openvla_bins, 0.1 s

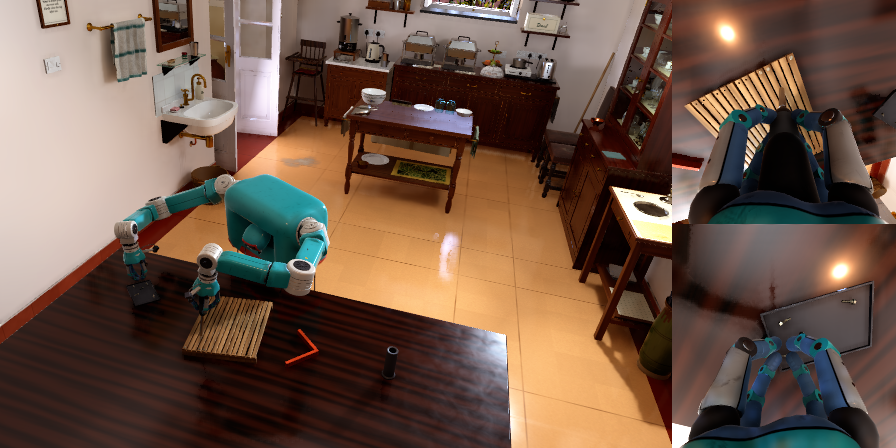R -798 212 2067, 7 89 45, -45 43 -78, 12, tips 0 -13 123, 13 0 123, 0 12 123, -13 0 123. L -449 281 1726, -23 83 51, -93 -3 -36, 22, tips 0 19 123, 19 0 122, 0 -16 122, -16 0 122. Base. Camera 2069, 8 -87 -49

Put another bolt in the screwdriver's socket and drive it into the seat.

129 127 130 130 155 146 24 128 128 128 128 128 128 128 128 128 128 128 128 137 132 119 130 113 112 15 128 128 128 128 128 128 128 128 128 128 128 128 128 128 128
